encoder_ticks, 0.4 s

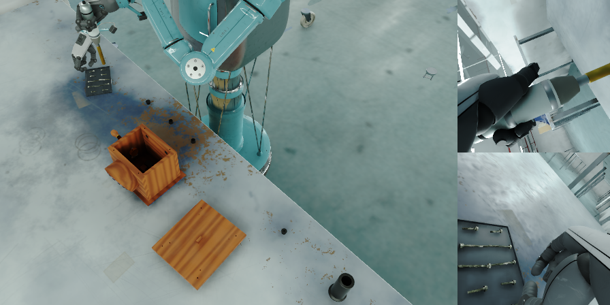R joints -2 42 -11 107 34 -50 8, 427 -318 37, 4 1 -100, 97 24 4, 3, tips 17 34 106, 18 61 108, 6 43 74. L joints 55 -2 -62 116 -18 -95 -20, 502 -34 382, 82 43 -38, -50 86 -9, 0, tips 64 -96 78, 21 -30 76, 5 -29 64. Torso joints 346. Base. Camera 800 882 1042, -40 -43 -80, -74 67 1
2028,2520,1922,3271,2430,1476,2137,3,17,34,106,18,61,108,6,43,74,2675,2028,1341,3365,1840,964,1818,0,64,-96,78,21,-30,76,5,-29,64,346,0,0,2048

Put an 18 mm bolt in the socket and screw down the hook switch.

2027,2513,1918,3265,2423,1482,2136,3,18,34,107,18,60,108,6,43,74,2675,2026,1342,3365,1842,962,1818,0,64,-96,79,21,-30,68,5,-34,58,346,0,0,2048
